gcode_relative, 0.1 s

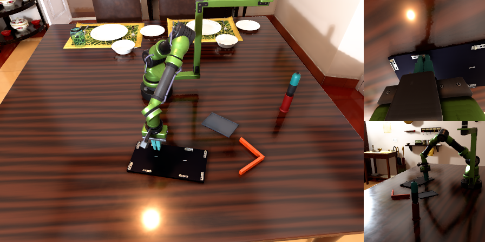R 401 -4 25, -10 2 -99, 25 97 0, 6. Camera 1111 41 865, -71 6 -70, 9 100 0

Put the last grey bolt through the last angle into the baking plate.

G91 G1 X-0.4 Y-0.5 Z1.6 A0.0 B0.3 C0.0 S46.0
